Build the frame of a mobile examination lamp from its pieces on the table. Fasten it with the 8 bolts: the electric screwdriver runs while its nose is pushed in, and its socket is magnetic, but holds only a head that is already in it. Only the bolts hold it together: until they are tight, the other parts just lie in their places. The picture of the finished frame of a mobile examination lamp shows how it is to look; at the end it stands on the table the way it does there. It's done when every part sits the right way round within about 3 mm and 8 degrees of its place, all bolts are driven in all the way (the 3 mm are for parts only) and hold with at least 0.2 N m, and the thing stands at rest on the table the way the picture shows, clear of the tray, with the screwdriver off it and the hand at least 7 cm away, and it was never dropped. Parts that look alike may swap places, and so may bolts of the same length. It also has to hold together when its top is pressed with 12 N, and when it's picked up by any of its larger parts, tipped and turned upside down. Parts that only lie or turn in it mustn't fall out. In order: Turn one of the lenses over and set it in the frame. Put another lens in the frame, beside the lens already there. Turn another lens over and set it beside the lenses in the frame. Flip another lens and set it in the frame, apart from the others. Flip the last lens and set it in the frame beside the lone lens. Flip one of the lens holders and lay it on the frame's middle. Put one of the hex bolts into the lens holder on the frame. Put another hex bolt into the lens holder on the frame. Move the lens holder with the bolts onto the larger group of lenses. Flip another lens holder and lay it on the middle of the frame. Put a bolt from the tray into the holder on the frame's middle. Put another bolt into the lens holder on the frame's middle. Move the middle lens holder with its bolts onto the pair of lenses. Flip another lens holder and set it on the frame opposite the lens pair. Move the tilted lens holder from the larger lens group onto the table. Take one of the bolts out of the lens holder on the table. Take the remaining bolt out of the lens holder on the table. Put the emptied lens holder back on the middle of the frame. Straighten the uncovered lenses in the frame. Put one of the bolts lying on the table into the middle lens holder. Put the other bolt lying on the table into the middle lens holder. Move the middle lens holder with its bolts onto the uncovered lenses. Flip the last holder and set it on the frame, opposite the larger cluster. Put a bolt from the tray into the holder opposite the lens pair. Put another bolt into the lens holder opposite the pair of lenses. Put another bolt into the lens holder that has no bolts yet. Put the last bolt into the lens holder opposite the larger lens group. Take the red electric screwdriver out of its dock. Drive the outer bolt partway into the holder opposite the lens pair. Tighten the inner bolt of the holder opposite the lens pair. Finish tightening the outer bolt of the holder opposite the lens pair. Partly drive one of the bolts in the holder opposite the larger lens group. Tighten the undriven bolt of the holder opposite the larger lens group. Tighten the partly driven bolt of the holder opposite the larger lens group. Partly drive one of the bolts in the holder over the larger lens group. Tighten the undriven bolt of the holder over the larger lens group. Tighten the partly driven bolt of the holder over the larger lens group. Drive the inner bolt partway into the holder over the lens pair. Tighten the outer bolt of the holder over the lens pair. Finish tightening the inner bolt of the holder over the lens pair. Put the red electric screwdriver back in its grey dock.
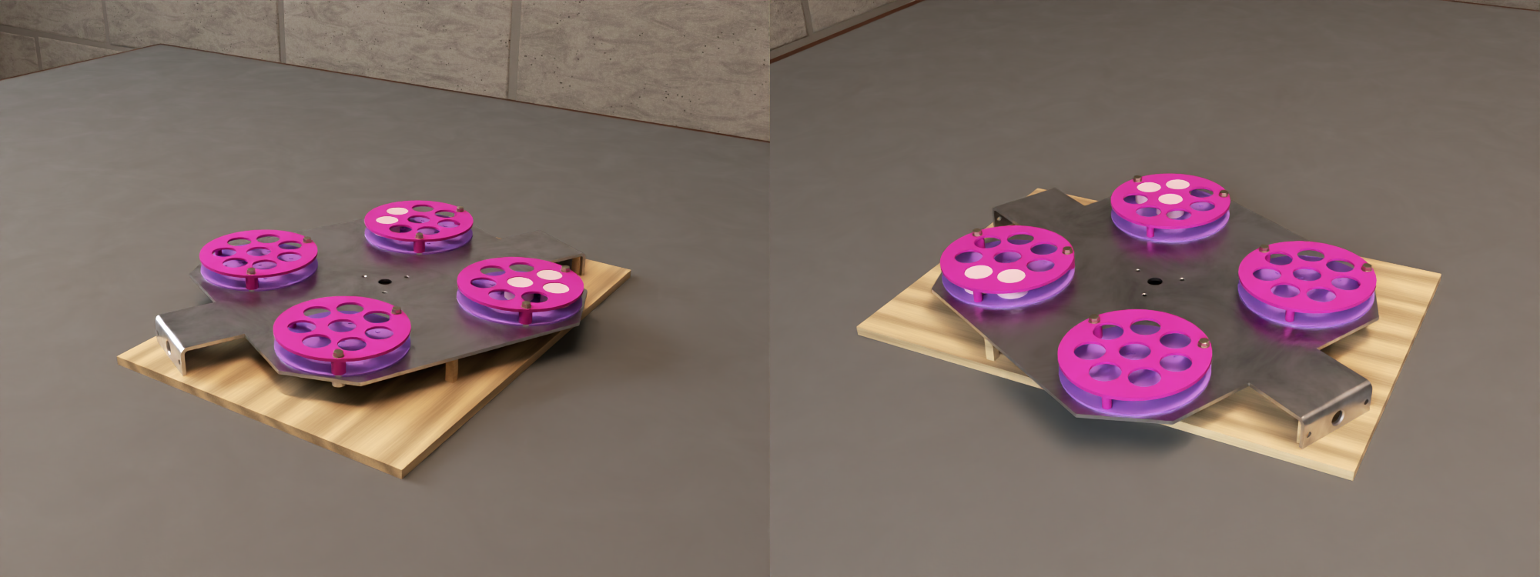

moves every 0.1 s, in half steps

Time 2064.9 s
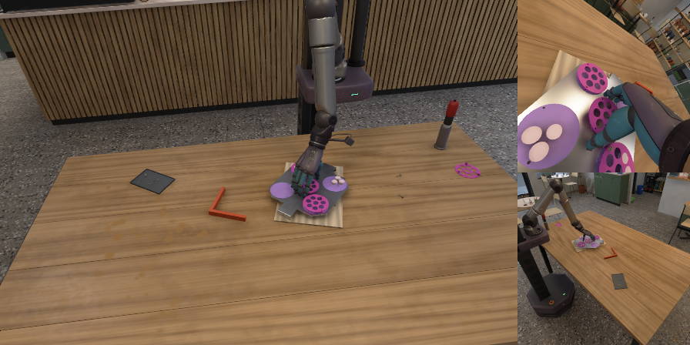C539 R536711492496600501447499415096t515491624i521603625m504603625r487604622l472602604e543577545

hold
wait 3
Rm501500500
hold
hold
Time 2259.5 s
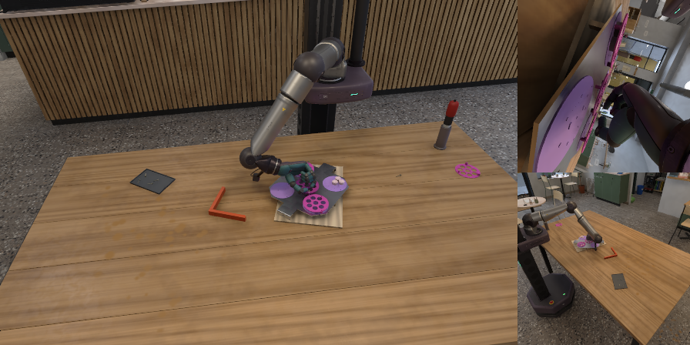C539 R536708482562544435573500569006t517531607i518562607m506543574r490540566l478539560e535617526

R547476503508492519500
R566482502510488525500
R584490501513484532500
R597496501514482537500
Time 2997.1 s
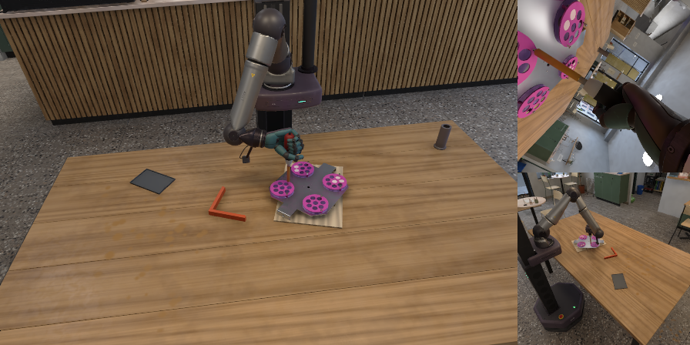C539 R528675486572517432568505573000t535561604i520535572m505533571r491530566l478530562e503585532

hold
hold
hold
hold
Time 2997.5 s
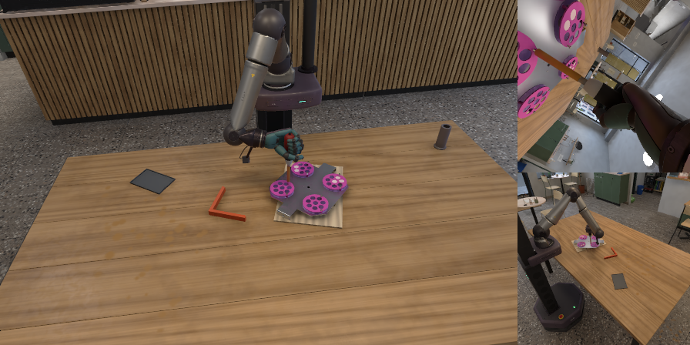C539 R528675486572518432568505573000t535561604i519535572m505533571r491531566l478530562e503586532

R501504502
hold
hold
hold
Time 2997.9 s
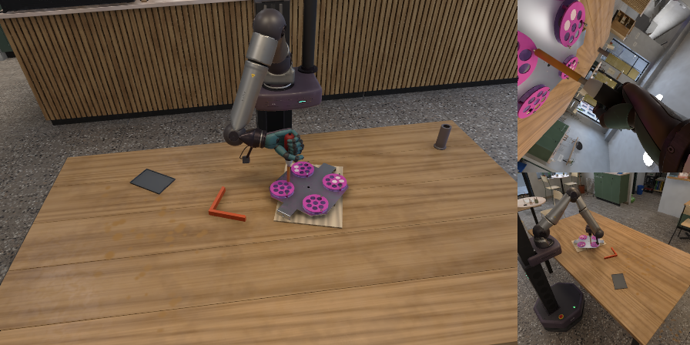C539 R528675486572518432568505573000t535561604i519535572m505533571r491531566l478530562e503586532

Rr500510487
Ri501512484
hold
hold
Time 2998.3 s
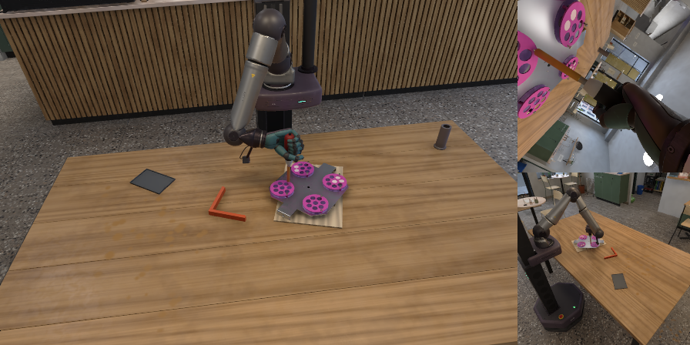C539 R528676486572518432568505573000t535561604i519534572m505533571r491531566l478530562e503586532

hold
R498504501
hold
hold
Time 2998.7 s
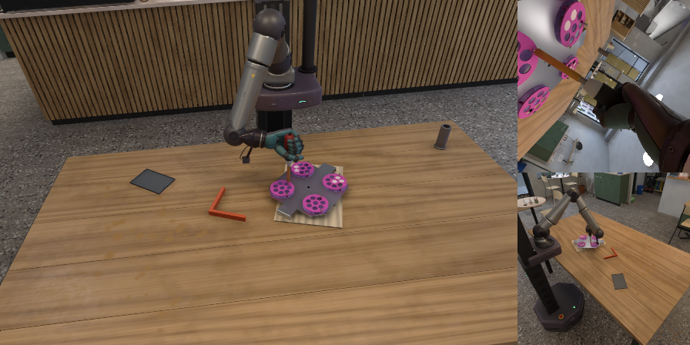C539 R528676486572518432568505573000t535561604i519535572m505533571r491531566l478530562e503586532

R501504502
hold
hold
R500504503
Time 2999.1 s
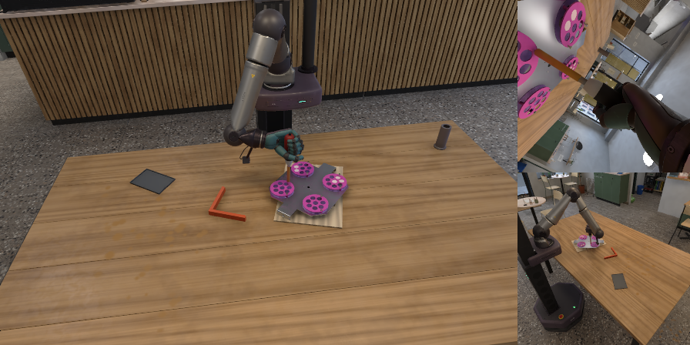C539 R528676486572518432568505573000t535561604i519534572m505533571r491531566l478530562e503586532

hold
hold
Ri501512485
hold
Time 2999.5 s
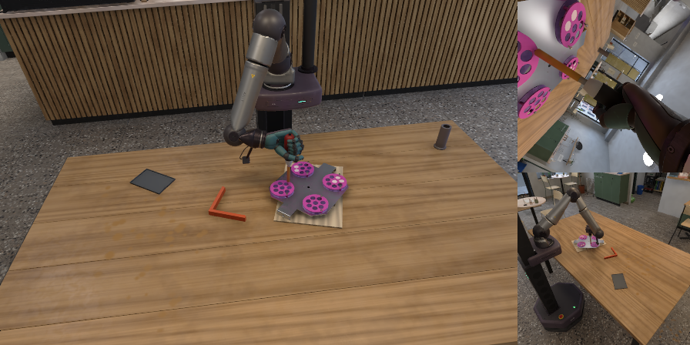C539 R528676486572518432568505573000t535561604i519535572m505533571r491531566l478530562e503586532

R501504502
hold
Rl502510487
hold
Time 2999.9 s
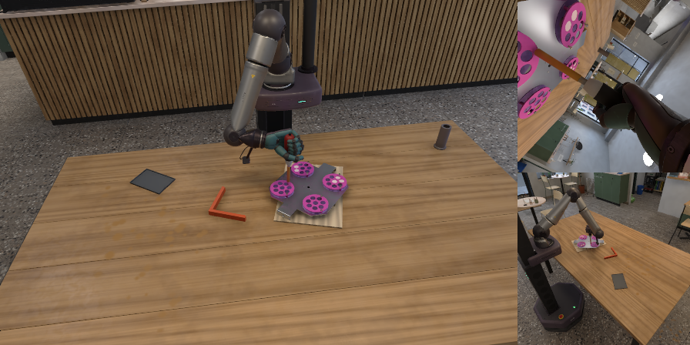C539 R528676486572518432568505573000t535561604i519535572m505533571r491531566l478530562e503586532

hold
hold
R500504503
hold
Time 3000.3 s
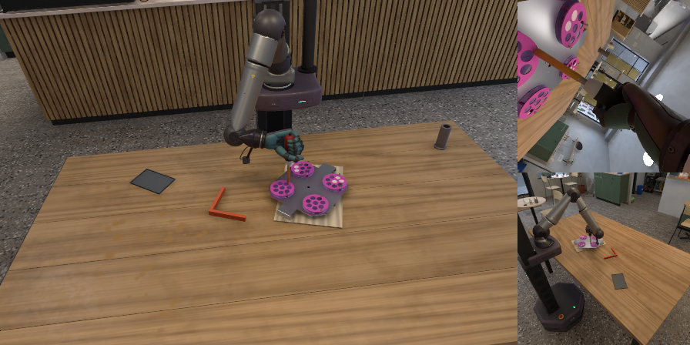C539 R528676486572518432568505573000t535561604i519535572m505533571r491531566l478530562e503586532

R500506503
hold
hold
hold
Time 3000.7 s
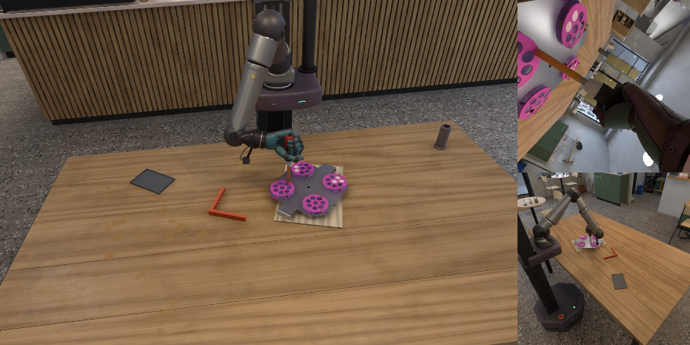C539 R528676486572518432568505573000t535561604i519535572m505533571r491531566l478530562e503586532

hold
hold
hold
hold
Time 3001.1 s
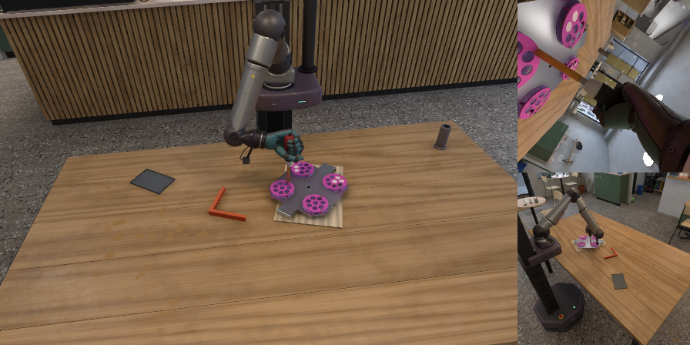C539 R528676486572518432568505573000t535561604i519535572m505533571r491531566l478530562e503586532

hold
Rr499510487
hold
hold
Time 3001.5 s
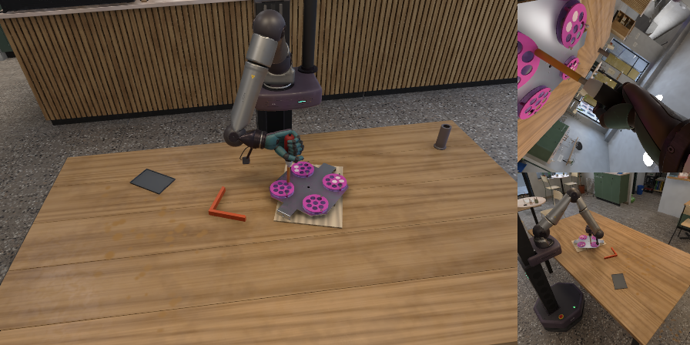C539 R528676486572518433568505574000t535561604i520535572m505534571r491531566l478531562e503586531

R500504500t499503499m500510488l501509486
hold
Ri501511484
hold
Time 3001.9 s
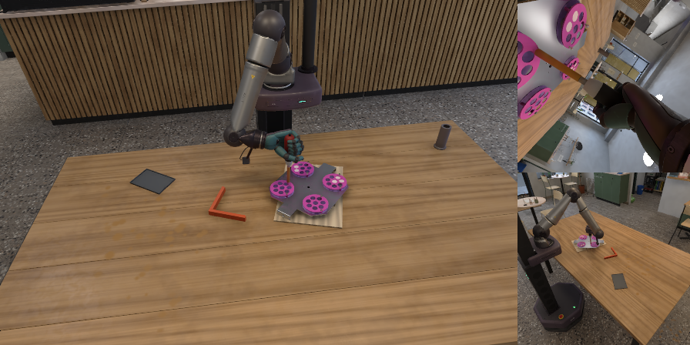C539 R528676486572518433568505573000t535561604i520535572m505534571r491531566l478531562e503586531

Rr500510486
hold
hold
Rm501510488
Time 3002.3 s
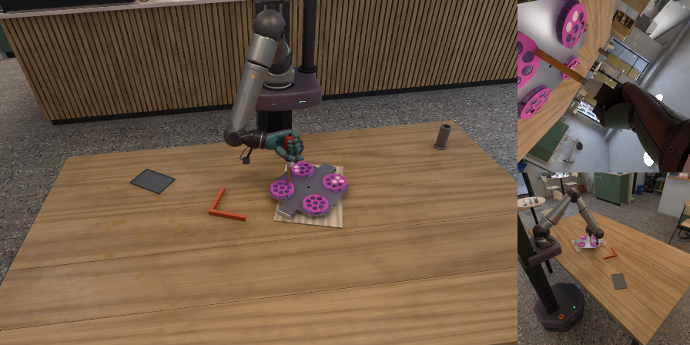C539 R528676486572518432568505573000t536561604i520535572m505534571r491531566l478531562e503586531

hold
Rl502509486
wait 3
Rm500510487r499510486
hold
hold
R500502503
R500500503
R498496504
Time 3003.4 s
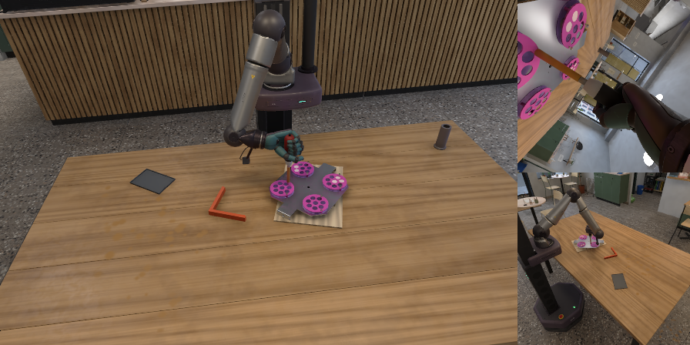C539 R528676486572518432568505573000t536561604i520535572m505533571r491530566l478530562e503586532

R498494504
R498488504m500510488
R498482504
R498474504
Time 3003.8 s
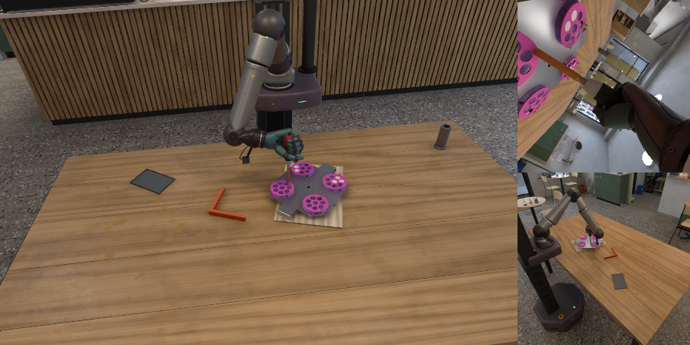C539 R528676486572517432568505573000t536561604i520534572m505533571r491530565l478530562e503586532

R498470504
R498472497
R498474487
R495482469
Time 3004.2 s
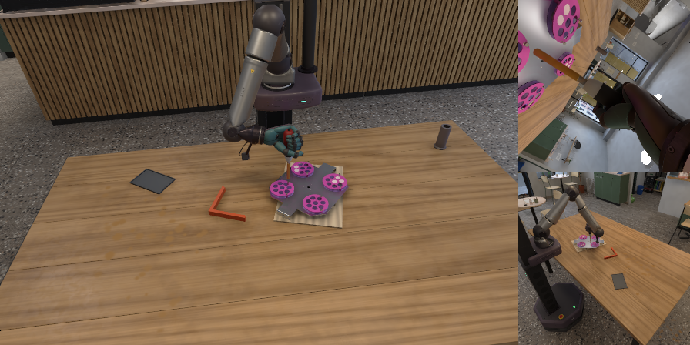C539 R528672486572516432568505573000t536561604i520534572m505533571r491530565l478530562e503583534

R493488453
R492498441r500511487
R493504436
R493506443m501511488
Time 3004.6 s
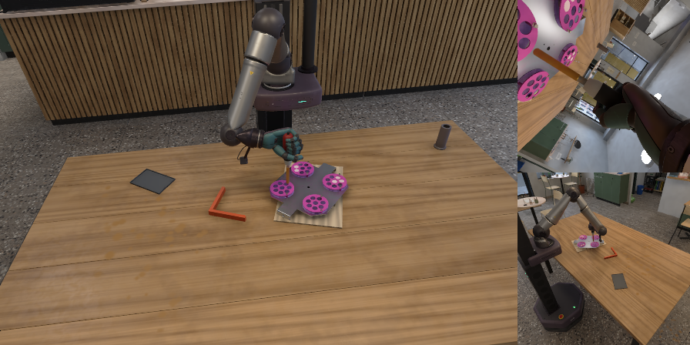C539 R527670477572516432568505573000t536561604i520535572m505533571r491530566l478530562e502586532

R496504456
R497502475
hold
hold
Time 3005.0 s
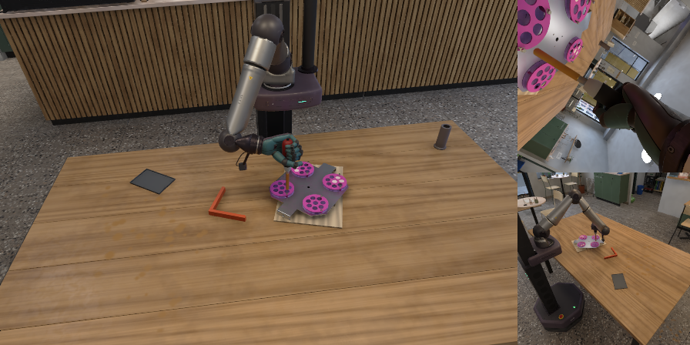C539 R526671471572516432568505573000t536561604i520535572m506533571r491530566l478530562e502589530

Rl502510487
hold
hold
hold
hold
hold
hold
Rm500511488
hold
Rr499510487
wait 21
Rm500510488
hold
hold
hold
hold
hold
Rr499511488
hold
hold
hold
hold
hold
hold
hold
hold
Ri500512485r500510487
hold
hold
hold
hold
R498498501
R499500498
R496504495l501510487
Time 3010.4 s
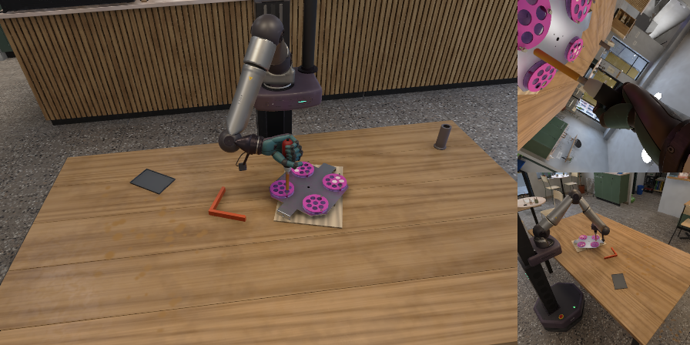C539 R526671471572516432568505573000t536561604i519535572m505534571r491531566l478530562e502589530

R497508492i501511484
R497510492
R498510494r499510486
hold
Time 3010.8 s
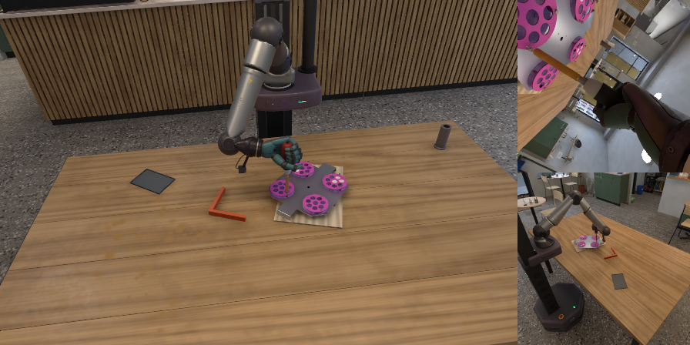C539 R526673470572516432568505573000t536561604i519535572m505534571r491531566l478531562e501591529

hold
R498500501
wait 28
Ri501511484r500510486
hold
R500500503
hold
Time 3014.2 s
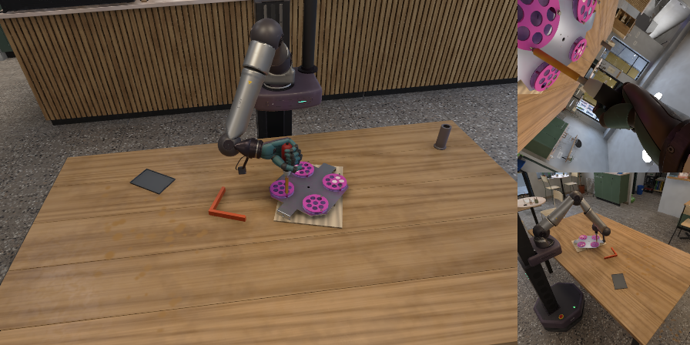C539 R526674469572516432568505573000t536561604i520535572m505533571r491531566l478531562e501591528

R501502504
R500502503m501511489l501509487
R501504502
R501504502
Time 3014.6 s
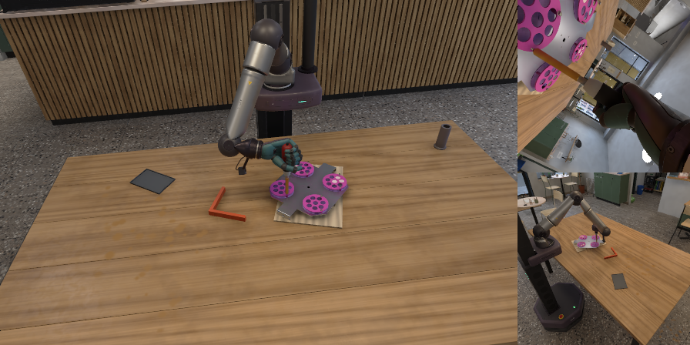C539 R526674470572516432568505573000t536561604i520535572m506534571r491531566l478530562e501592528

R501506502
R501506502500502500500
R501506502m500510488
R501506502
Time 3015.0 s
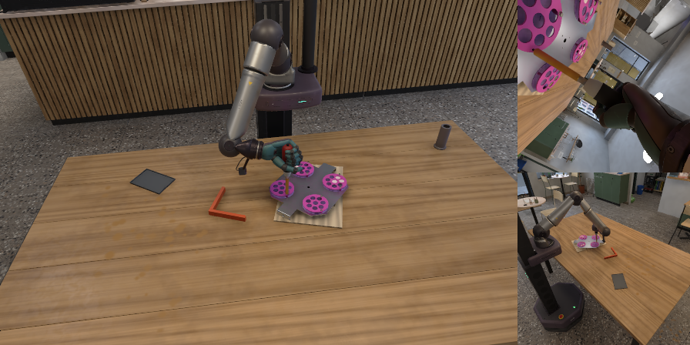C539 R526675469572517432568505573000t536561604i520535572m506534571r491531566l478530562e501592528

Rl502509487
R501506502
Rr499510487
R500504500
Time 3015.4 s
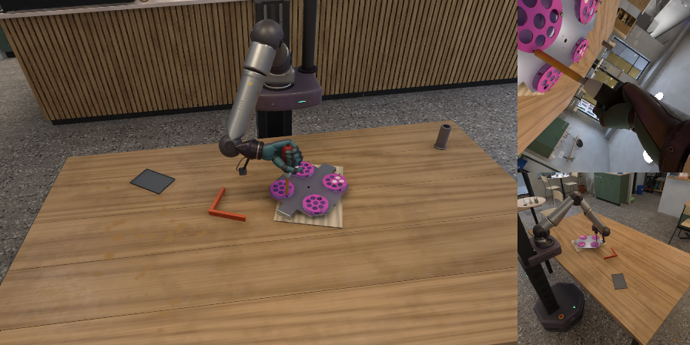C539 R526675469571517432568505573000t536561604i520535572m505534571r491531566l478530562e501592528

hold
hold
hold
hold
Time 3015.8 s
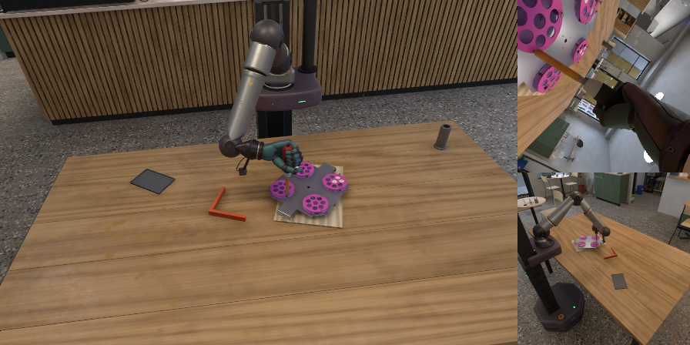C539 R526675469571517432568505573000t536561604i520535572m505534571r491531566l478530562e501592528

Rl502509486
hold
Rr500510487
hold
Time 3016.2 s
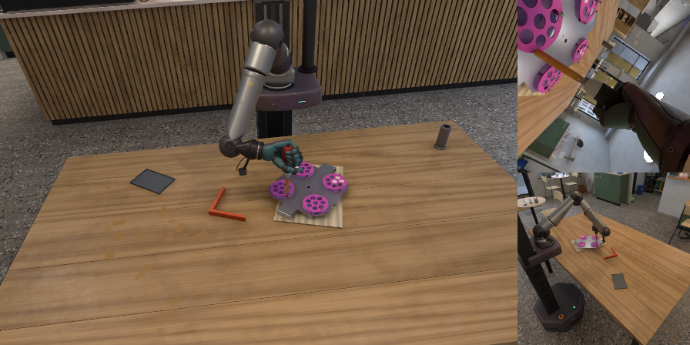C539 R526675469571517432568505573000t536561604i520535572m505534571r491531566l478530561e501592528

hold
hold
hold
hold
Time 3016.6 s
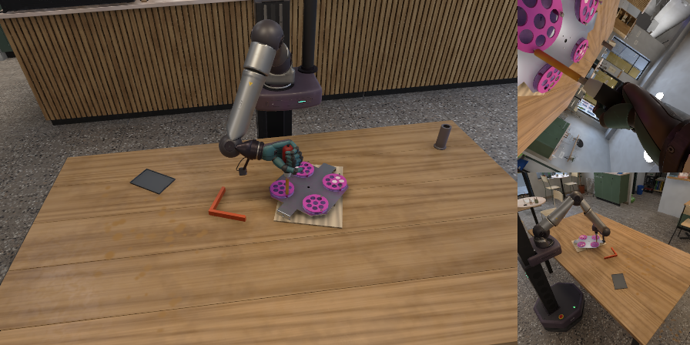C539 R526675469571517432568505573000t536561604i520535572m505534571r491531566l478530561e501592528

hold
Rl503510487
R501504502
hold
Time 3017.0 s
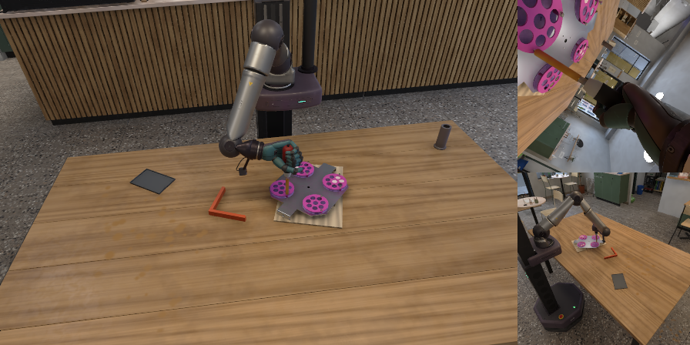C539 R526675469571517432568505573000t536561604i520535572m505534571r491531566l478530562e501592528

hold
hold
hold
hold
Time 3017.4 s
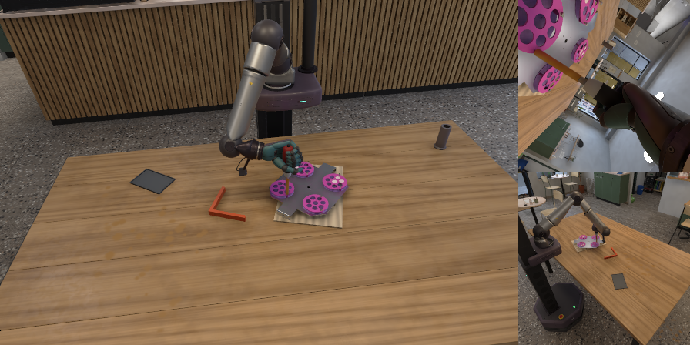C539 R526676469571517432568505573000t536561604i520535572m505534571r491531566l478531562e501592528

hold
Rl502510486
R500504503
hold
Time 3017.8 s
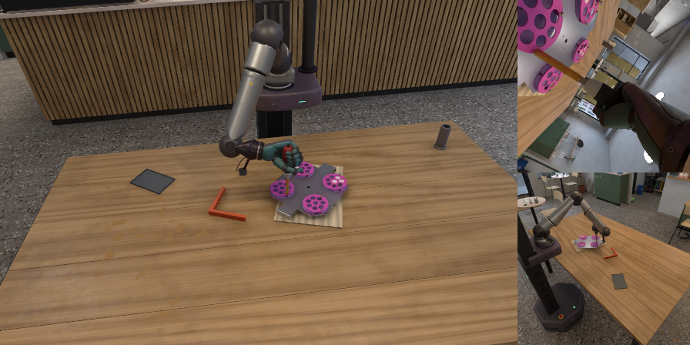C539 R526676469571517432568505573000t536561604i520535572m505534571r491531566l478530562e501592528

hold
hold
R500504500
hold
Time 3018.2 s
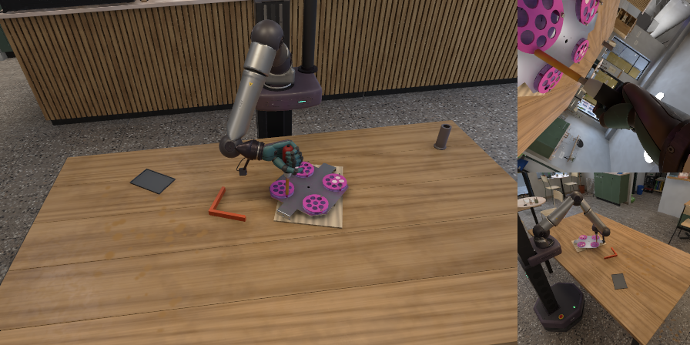C539 R526676469571517432568505573000t536561604i520535572m505534571r491531566l478530562e501592528

hold
Rl501509487
R500504503497500500500
hold
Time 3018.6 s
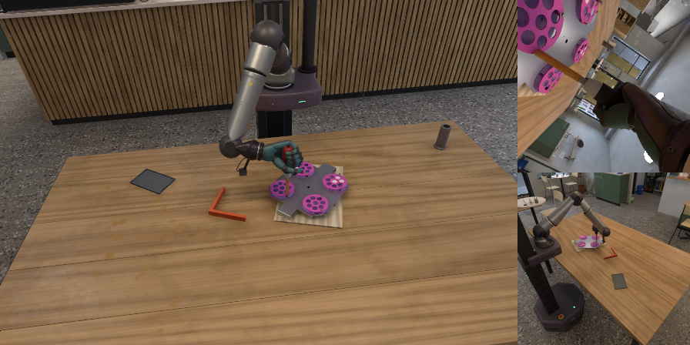C539 R526676469571518432568505573000t536561604i520535572m505534571r491531566l478530562e501592527

hold
hold
Rr499510487
R500504500
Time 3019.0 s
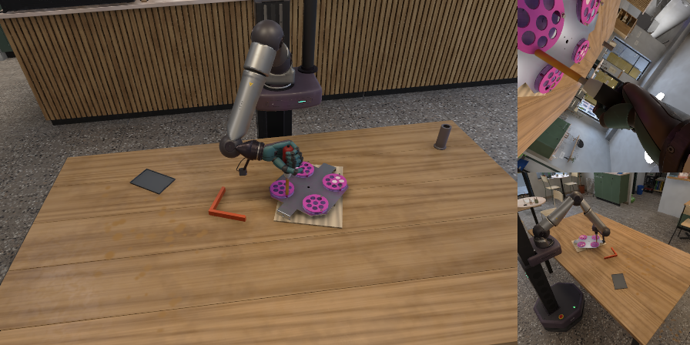C539 R526676469571518432568506573000t536561604i520535572m505534571r491531566l478530562e502592527

hold
Rl502510487
hold
Rm500510488
